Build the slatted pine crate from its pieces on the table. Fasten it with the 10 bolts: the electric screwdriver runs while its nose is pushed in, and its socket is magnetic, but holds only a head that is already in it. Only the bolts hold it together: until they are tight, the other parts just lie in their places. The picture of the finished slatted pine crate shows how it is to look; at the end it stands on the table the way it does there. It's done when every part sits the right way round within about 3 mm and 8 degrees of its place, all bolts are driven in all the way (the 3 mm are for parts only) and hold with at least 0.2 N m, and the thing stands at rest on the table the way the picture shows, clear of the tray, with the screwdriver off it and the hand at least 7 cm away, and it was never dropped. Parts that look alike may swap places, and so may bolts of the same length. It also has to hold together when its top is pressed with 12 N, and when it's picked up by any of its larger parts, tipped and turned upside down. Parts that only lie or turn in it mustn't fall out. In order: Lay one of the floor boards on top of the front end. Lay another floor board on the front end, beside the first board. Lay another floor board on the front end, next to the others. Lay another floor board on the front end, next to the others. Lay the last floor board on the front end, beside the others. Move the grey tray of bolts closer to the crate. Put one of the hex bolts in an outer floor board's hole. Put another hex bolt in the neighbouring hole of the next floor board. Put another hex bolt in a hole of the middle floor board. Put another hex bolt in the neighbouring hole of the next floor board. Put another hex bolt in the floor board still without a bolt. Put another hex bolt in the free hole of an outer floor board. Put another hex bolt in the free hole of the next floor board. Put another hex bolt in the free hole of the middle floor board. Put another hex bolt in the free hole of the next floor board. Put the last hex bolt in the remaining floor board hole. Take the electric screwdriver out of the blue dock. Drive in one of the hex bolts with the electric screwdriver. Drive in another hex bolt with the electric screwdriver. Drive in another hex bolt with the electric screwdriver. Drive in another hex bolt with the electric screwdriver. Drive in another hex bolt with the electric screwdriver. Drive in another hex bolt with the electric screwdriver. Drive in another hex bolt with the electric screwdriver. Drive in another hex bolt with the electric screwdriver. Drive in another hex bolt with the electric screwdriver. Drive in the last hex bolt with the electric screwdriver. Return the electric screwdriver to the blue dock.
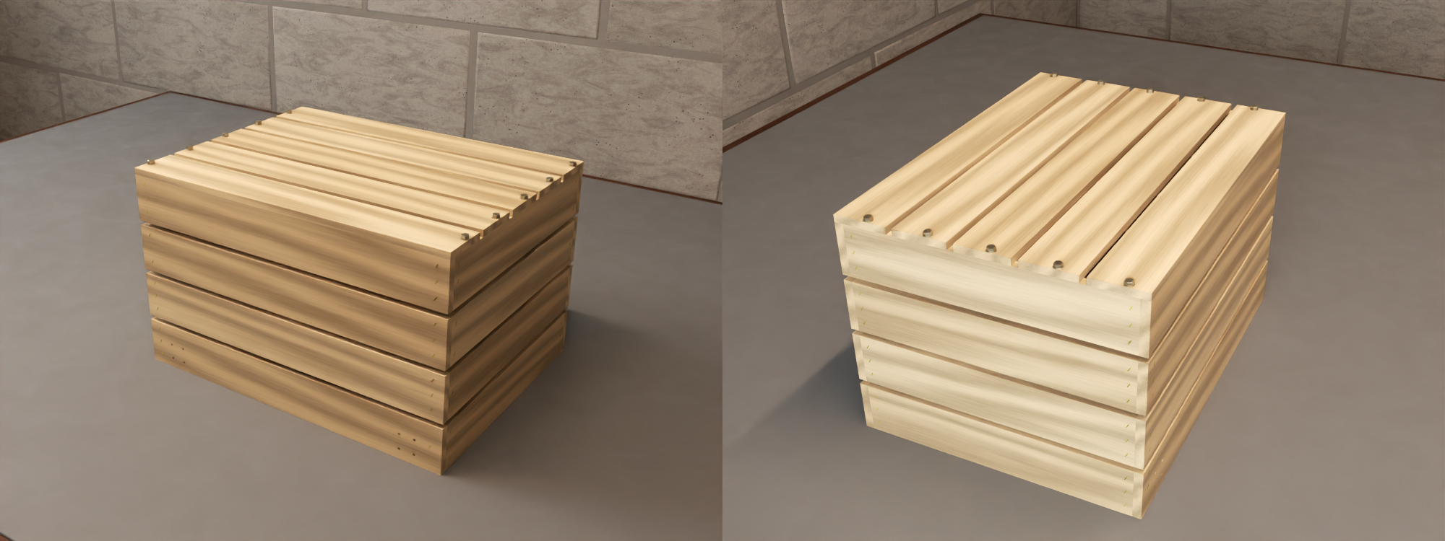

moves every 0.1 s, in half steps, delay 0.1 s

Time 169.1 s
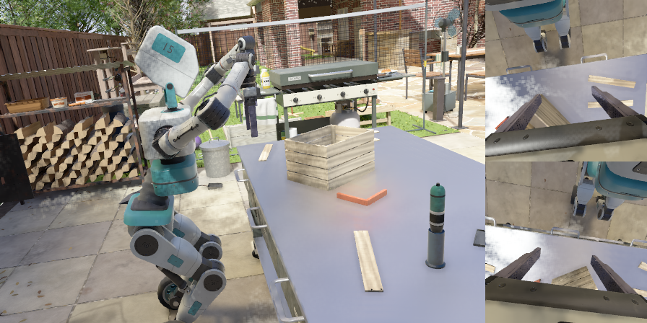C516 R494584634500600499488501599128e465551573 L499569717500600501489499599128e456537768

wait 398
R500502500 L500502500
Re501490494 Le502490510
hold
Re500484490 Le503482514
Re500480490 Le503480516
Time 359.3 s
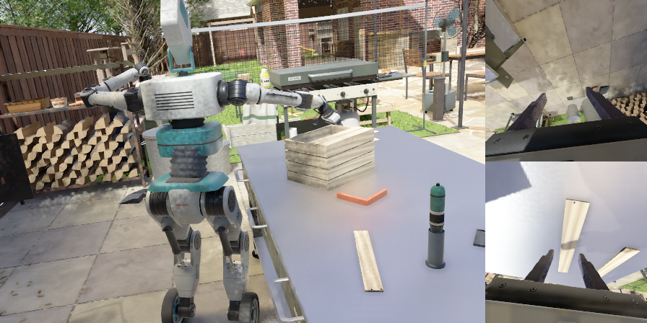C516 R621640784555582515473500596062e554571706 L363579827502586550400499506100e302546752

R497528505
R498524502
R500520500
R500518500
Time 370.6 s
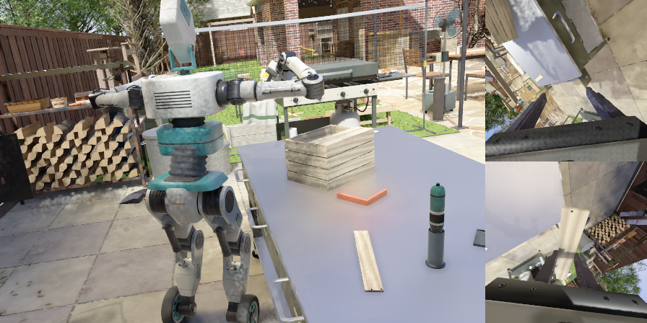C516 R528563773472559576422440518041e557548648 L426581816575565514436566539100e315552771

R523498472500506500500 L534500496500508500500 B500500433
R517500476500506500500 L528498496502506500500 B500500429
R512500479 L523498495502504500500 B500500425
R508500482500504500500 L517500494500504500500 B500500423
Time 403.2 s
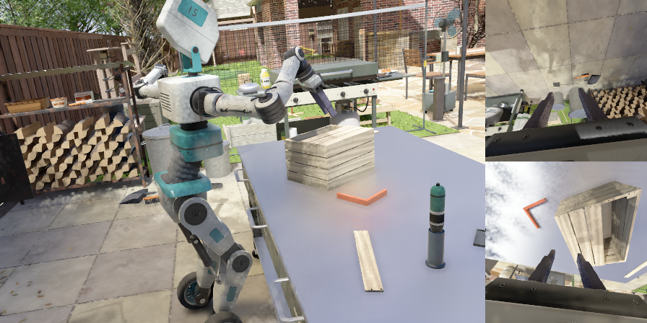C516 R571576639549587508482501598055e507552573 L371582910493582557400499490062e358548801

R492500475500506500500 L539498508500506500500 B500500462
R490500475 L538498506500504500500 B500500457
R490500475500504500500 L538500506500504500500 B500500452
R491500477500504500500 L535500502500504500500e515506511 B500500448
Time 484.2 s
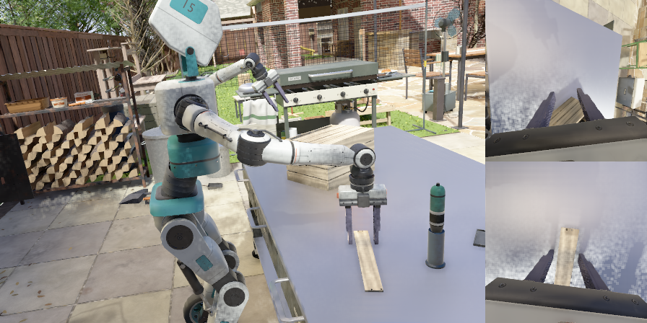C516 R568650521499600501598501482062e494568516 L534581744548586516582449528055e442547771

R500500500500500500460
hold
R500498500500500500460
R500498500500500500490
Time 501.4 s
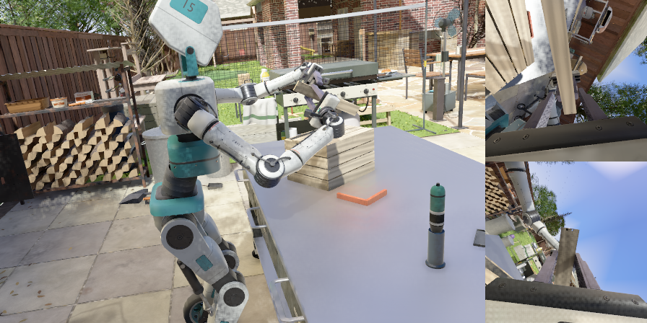C516 R555553651485466593553418478041e504596549 L561555662494521402554419479062e494561736

L500506471
L499506476
L500504480
L500504484
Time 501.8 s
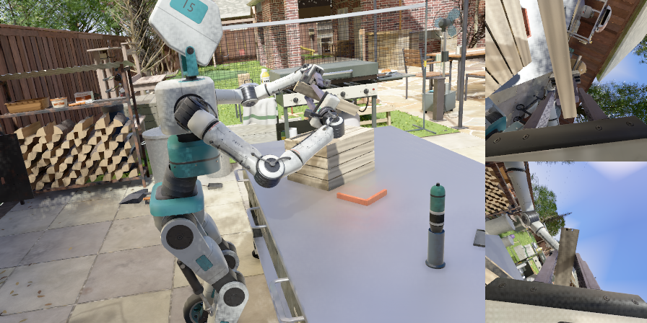C516 R555553651485466593553418478041e504596549 L561556656494520402554418480062e494563735

L500502490
L500500498
hold
L500500502500498500460
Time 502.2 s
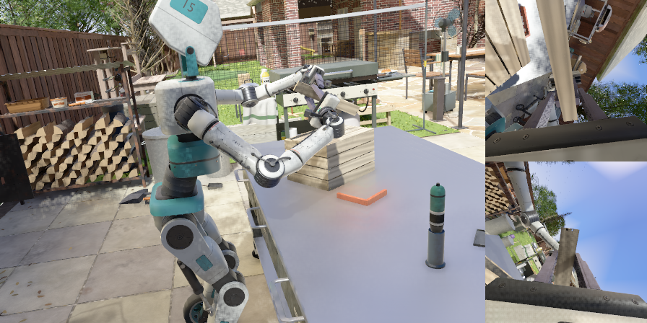C516 R555553651485466593553418478041e504596549 L560557654494520402554418480062e495564734

L500500500500500500460
L500500500500500500460
hold
L500500500500500500460
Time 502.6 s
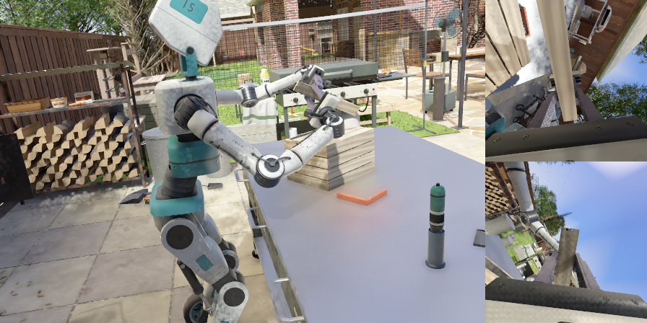C516 R555553651485466593553418478041e504596549 L561557654494520402554418480042e494564734

L500500500500500500490
L500500500500500500490
L500500500500500500490
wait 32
R500500500500500500515
R500500500500500500513
hold
hold
hold
hold
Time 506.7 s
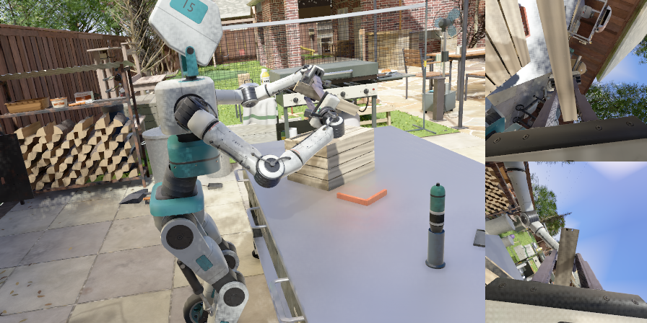C516 R555553651485466593553418478054e504596549 L561557654494520402554418480041e494564734

R501502494500500500507 L499498506
R503508477 L501498524502500500500
R506516454498500500500 L500502539508500500500
R509526430490506500500 L495516542523500503500
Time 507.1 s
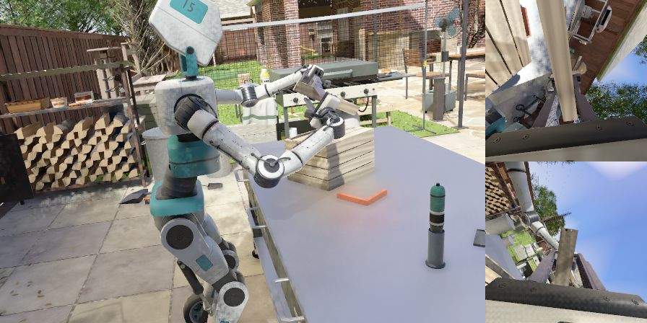C516 R555554649485466593553418478054e503597548 L561556656494521402554418480041e494563735

R511530413480512500500e469474417 L490532539538500506500
R510530416463520500500 L487538534544500506500
R509528422451526501500 L486540530544500506500
R508526425449530501500 L485542532544500506500
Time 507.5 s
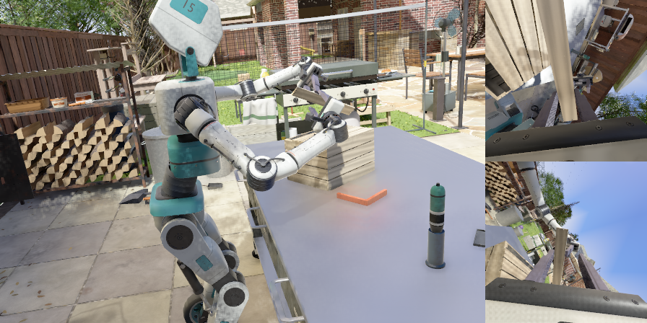C516 R558560632495482598552416487061e497591531 L559562665493543410557428461041e494556737

R509526422449530501500 L485544532544500506500
R509526422447530502500 L487544532544502506500
R509524420445530502500 L487544534544502506500
R508524416447528502500 L487544534544500506500
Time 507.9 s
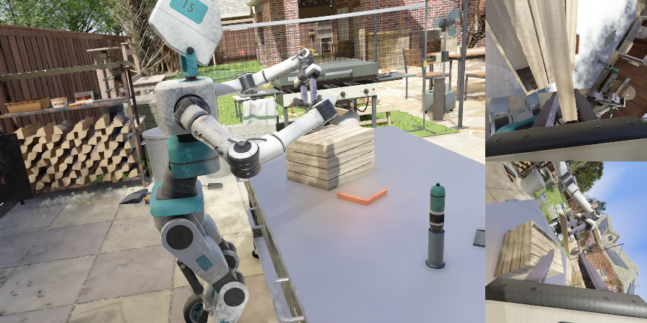C516 R560566612521527594553416512061e483567509 L555573673489573433560451437041e495546736

R506522415447528502500 L487544534544500506500
R505522413445528502500 L487546536544500506500
R507522412445528502500 L486546536544500506500
R507522410447530502500 L487548534540500505500
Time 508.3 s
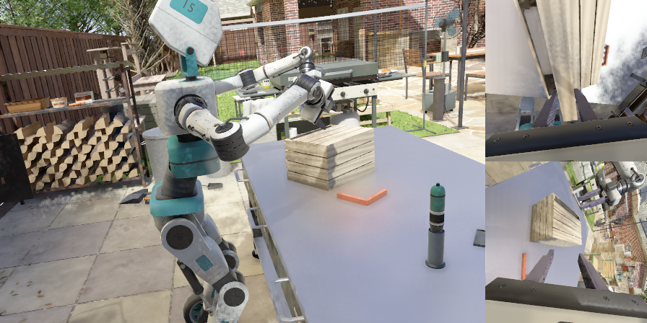C516 R561571596537557573558424530061e479558505 L553582679486589457562474426041e496543733

R506520408448530504500 L490552527534500505500
R504516409446528504500 L492554518524502505500
R503514413448526504500 L496552511515500503500
R501512424453524502500 L497544505506500501500
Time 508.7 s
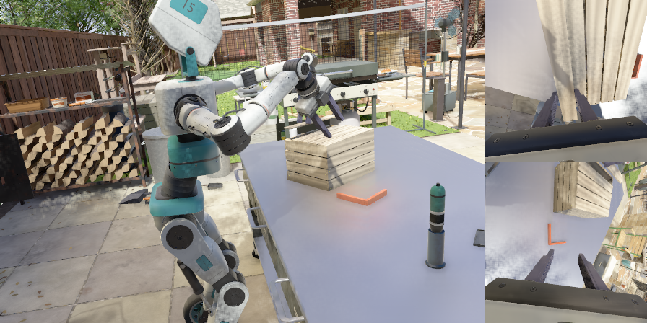C516 R562575573549582530569443545061e482554506 L550594686481597483562498422041e498544730

R498510437462520502500 L498530502
R498508453472514502500
R499504469482508502500
R499502488492504502500
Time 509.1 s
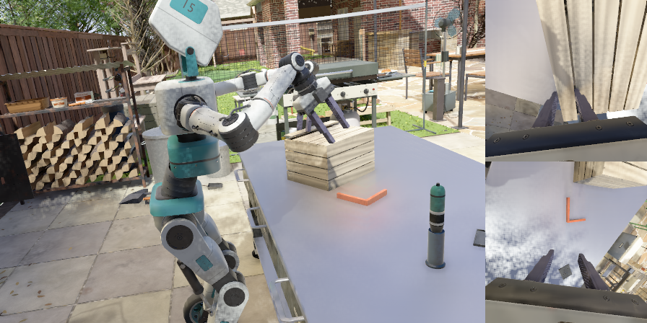C516 R562577561550587503575455548061e485554508 L550600686481597484562499422041e497545731

R500502498
R500502500498500500500 L500500500
hold
hold
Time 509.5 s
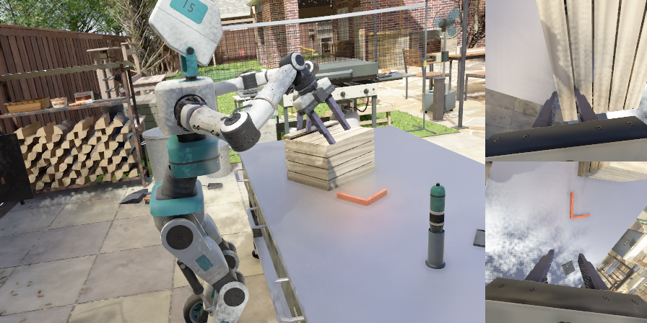C516 R562577560549587499577457548061e487554509 L550600686482597484562499422041e497545731

hold
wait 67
L500502500500500498500
L500504498495500495500
L498506498492500493500
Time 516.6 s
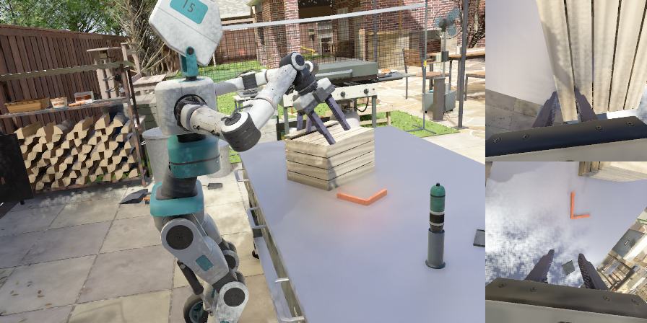C516 R562577560549587499577458548061e487554509 L550600686483597484562498422041e497546731

L498508498493500495500
L500510498495500497500
L500510498
L500508500
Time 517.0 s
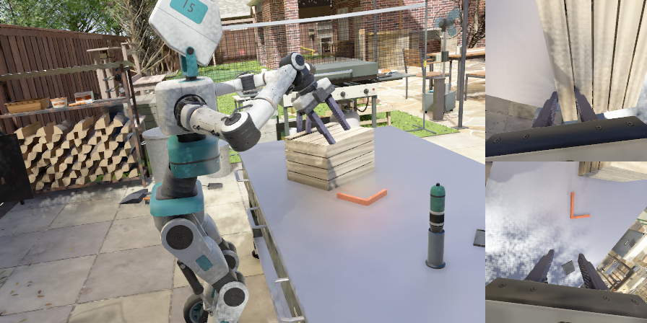C516 R562577560549587499577458548061e487554509 L550602686486597479562492422041e495548735

hold
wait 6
L500500500500500500514
L500500500500500500509
hold
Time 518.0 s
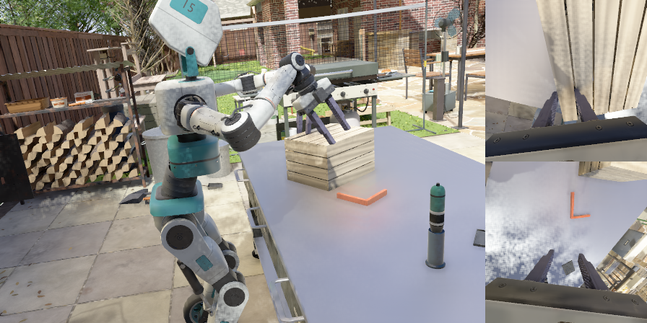C516 R562577560549587499577458548061e487554509 L550603686486597479562492422041e495548735

hold
hold
hold
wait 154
R497500495502504500500 L500494500500500500505
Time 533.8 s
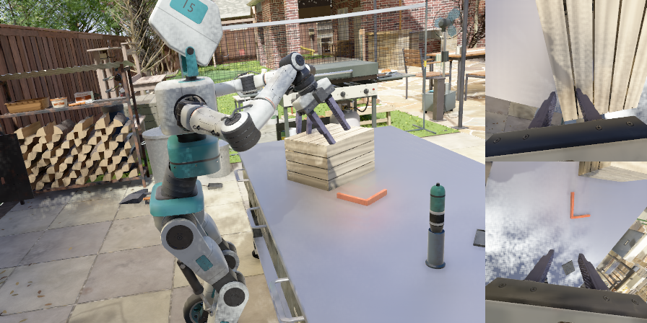C516 R562577560549587499577458548061e487554509 L550603686486597479562492422050e495548735

R488500482506514501500 L500476500
R476502464511526504500 L497458507500498498500
R463502445515540505500 L493450522503496493500
R456504430518550506500 L487452544507496486500
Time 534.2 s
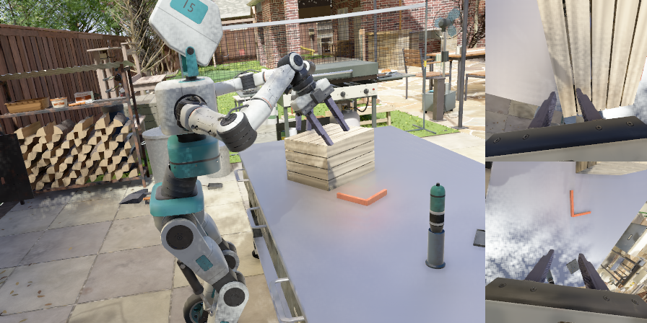C516 R560577555548588497582456538061e483553507 L550598686486597479562492422055e495546736

R452504425520554506500 L481462570514494479500
R450504423520556506540 L477472591517490474500e431478577
R448504423520556506540 L475478598516488472500
R448504423519558504540 L475478598516490472500
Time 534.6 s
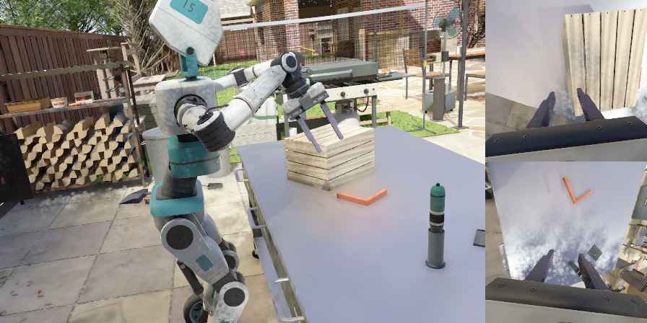C516 R549578539542590492590457496061e468550501 L546589701503599488565489425055e484541749

R450504421517558502540e430486489 L475476598516490472500
R450506423515558503540 L474474596516490470500
R450504425515558503500 L474474596516490470500
R448502423513558501500 L475474592514490472500
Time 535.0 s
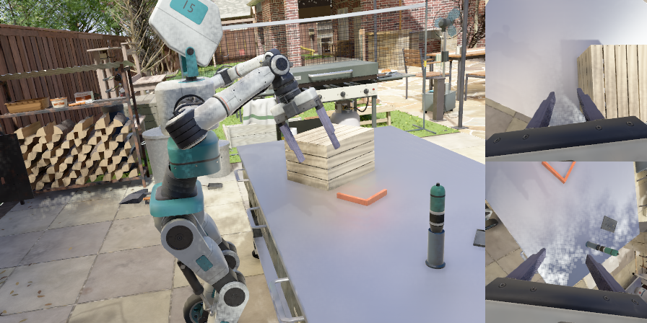C516 R538579522536592488579463451110e452546498 L540584722527596501567482428055e464541763

R448504423513558501500 L477478579513490477500
R450504423510558500500e450492505 L479482564510492481500
R450504423510558498500 L486486548507496486500e448502514
R450504423510560498500e456492506 L493490532506498490500
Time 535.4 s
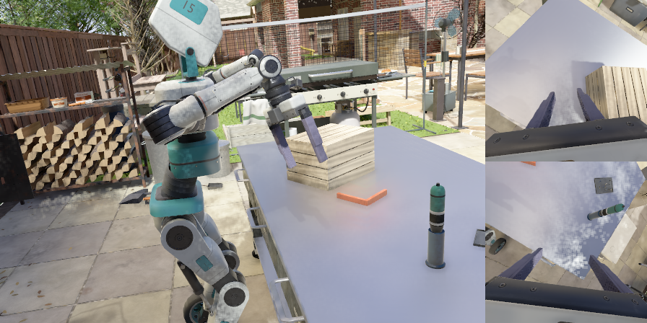C516 R525580503528594482544470415118e436541499 L534579741545588513568475431055e444544771

R450504423508560498500 L497496513503498495500
R452506423505560497500 L498504502
R450502423505560497500
R448500423505558495500
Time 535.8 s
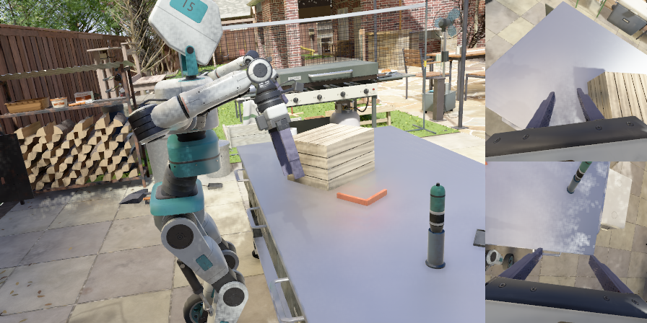C516 R516581487522595477506475403118e430540500 L534578744548586515568474431055e442544771

R448502423503558495500e477498507
R450502423501560494500
R450502423501560494500
R448504423500560492500
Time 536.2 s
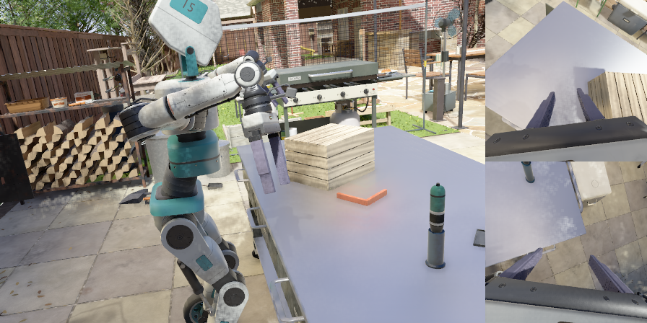C516 R503581468513595472456480413118e423539502 L534578744548587515568474431055e442544771

R448504423498558490500
R448502423496558491500e494502501
R450502423496558491500
R452502423495558489500
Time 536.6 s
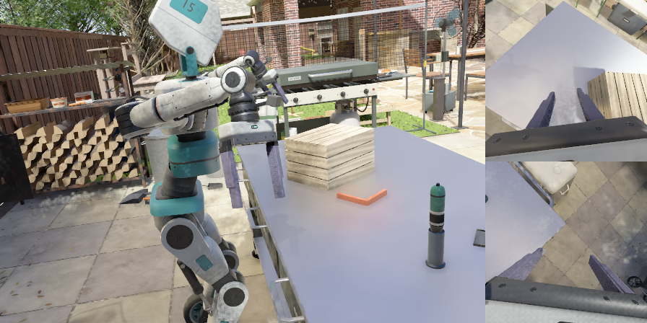C516 R492582453507594467424484437118e421538503 L533578744548587515568474432055e442544771

R450502423493558489500
R450502423492558490500
R450504423491558488500
R453504427491554488500e517508494
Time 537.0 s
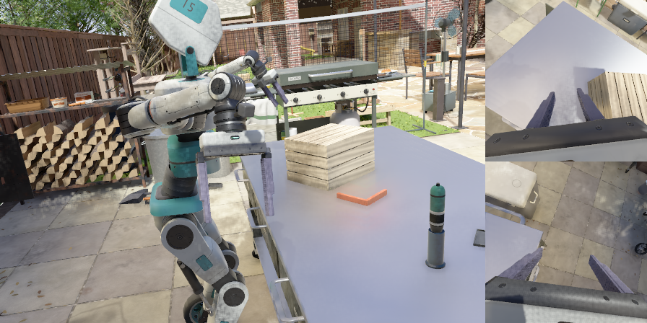C516 R480583434498592462402491484118e423538503 L533578744548587515568474432055e442544771

R459502435492548490500 Le498498500
R470500449492540492500
R477498462492528493500
R485500477495518497500
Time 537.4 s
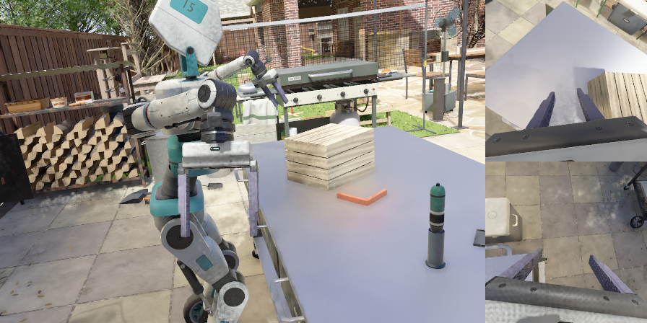C516 R472583422492591460401498516118e427538501 L534578744548586515568474432055e442544771

R493500489498508498500
R499500496
hold
hold
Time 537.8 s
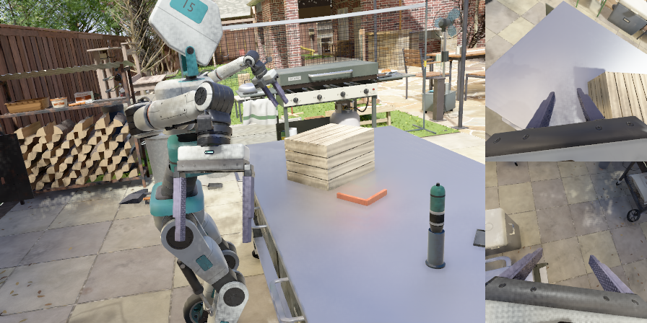C516 R470583419490591459403501524118e428538501 L533578744548587515568474432055e442544771

hold
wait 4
R504500501 L498500502 B500500504
R515500503500498500500 L492500508500498500500 B500500510
R530500508500496500500e515508495 L485500516500496500500 B500500518
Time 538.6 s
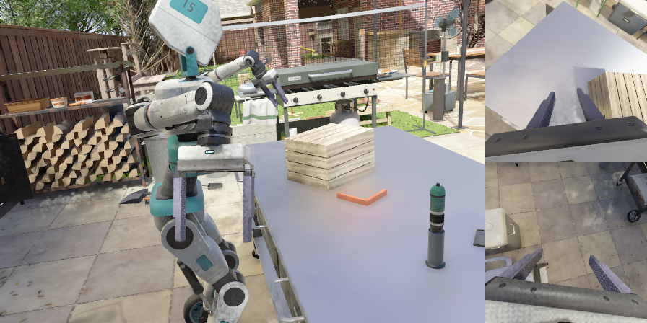C516 R472583419491590458403501523118e431538501 L532578745548587516569474432055e439544771

R539500512500494500500 L480500519500494500500 B500500525
R544500513500494500500 L476500520500494500500 B500500531
R542500513500496500500 L476500520500494500500 B500500537
R542500513500494500500 L476500520500494500500 B500500543
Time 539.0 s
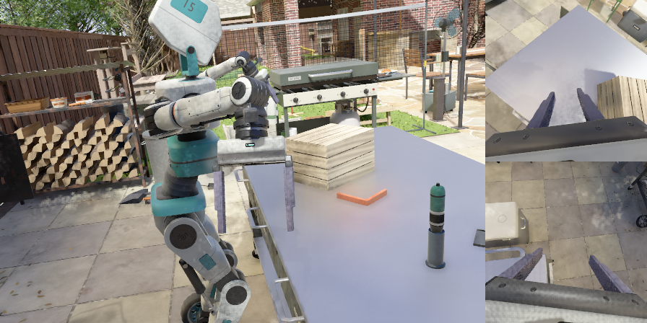C516 R494583425495591458401501512118e442539501 L520578756546586521576474440055e426545772

R540500514500494500500 L475500518500494500500 B500500549
R536500516500494500500 L475500516500496500500 B500500554
R535498519 L476500513500496500500 B500500559
R533498519498496500500 L478500511500494500500 B500500564
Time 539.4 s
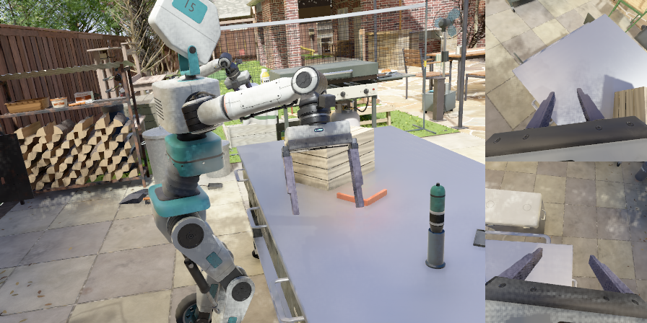C516 R532583442503591458400501493118e467539505 L495578771541586529586474455055e400546770

R529500518498494500500e519510502 L479500509 B500500568
R524500517 L479500509500496500500 B500500572
R520500516500496500500 L481500506 B500500575
R518500516 L482500504500496500500 B500500578
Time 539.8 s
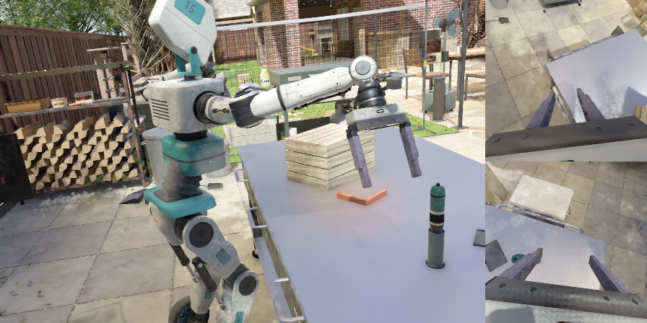C516 R575583474513590459405500470118e497541518 L460578784533586538594474477055e368547760

R514500515500498500500 L484500502 B500500580
R511500514 L488500501500498502500 B500500581
R507500511500498498500 L492500500 B500500582
R503500505 L496500501500498500500 B500500582
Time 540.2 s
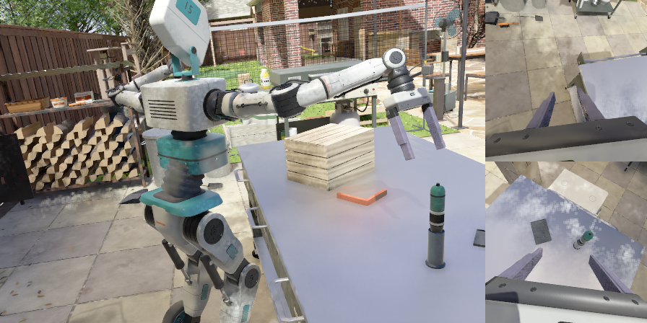C516 R613583519523591464416500446118e525542541 L418578788522586546597474503055e337548740

R501500504500498500500 L496500499 B500500582
R500500502 B500500581
R500500498 L502502500 B500500580
R498500492 L505502503 B500500578
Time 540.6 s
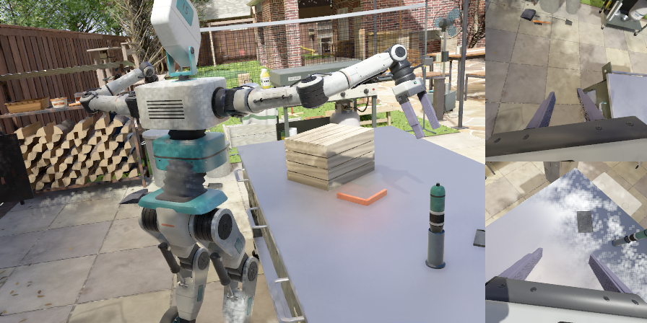C516 R637583578533590473436500423118e549542576 L374578779508586550592474531055e308548707

R498500490500502500500 L507500503498502500500 B500500576
R499500486 L509500504 B500500572
R498500482502502500500 L512500506500502500500 B500500569
R499500476502504500500 L514500507500502500500 B500500565
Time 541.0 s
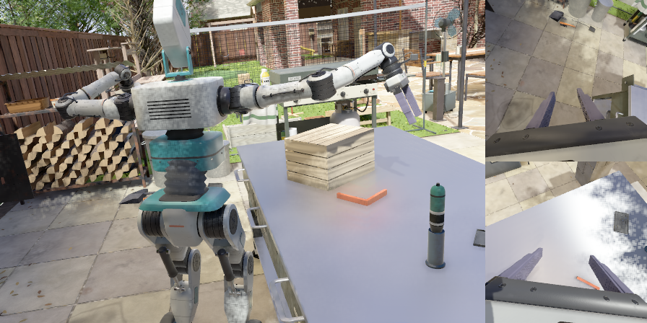C516 R644583625538591480454500411118e558541604 L344578764497587550583474550055e295548680

R500498473 L514498509500504500500 B500500560
R502500471500504498500 L517500513500504500500 B500500555
R501500469500504500500e494502483 L518500515500504500500 B500500550
R503500467500504500500 L518500516500504500500 B500500544
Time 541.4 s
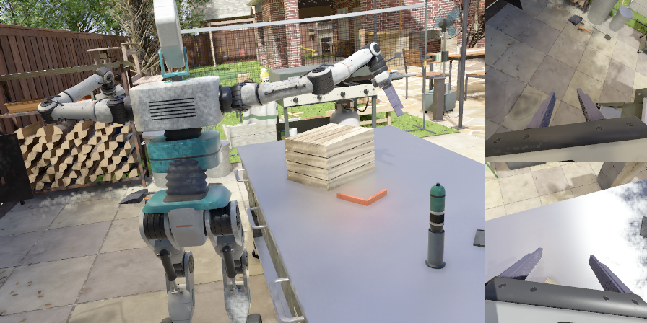C516 R643583656541590486466501406118e560540620 L326578752490587549575474561055e290547665

R506500462500504500500 L520500518500504500500 B500500538
R505500460500506500500 L522500518500506500500 B500500531
R507500459500506500500 L523500520500506500500 B500500525
R507500457500506500500 L521500522500506500500 B500500519
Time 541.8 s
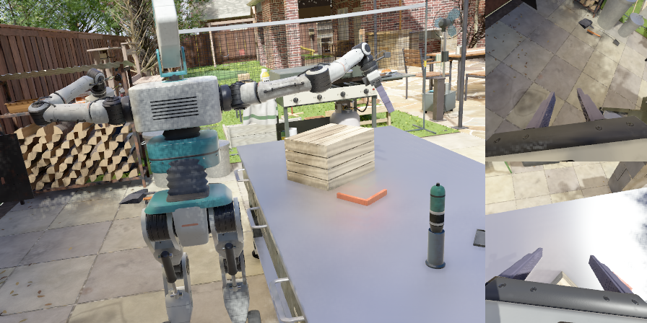C516 R641583674541590489474500403118e560540632 L317578743486587548570474567055e288546653

R509500457500506500500 L521500522500506502500 B500500512
R509500457500506500500 L523500521500506500500
R508500455500506500500 L523500521500506500500
R506500464500504500500 L520500518
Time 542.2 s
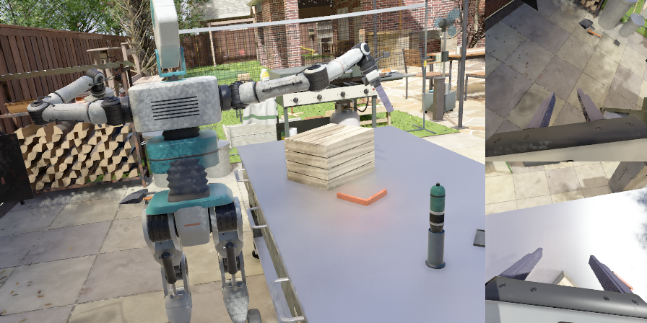C516 R641583673541590489474500403118e559539632 L317578743486587548570474567055e288545653

R504500481 L510500510500502500500
R501500494 L503500503
R500500498
R499500496
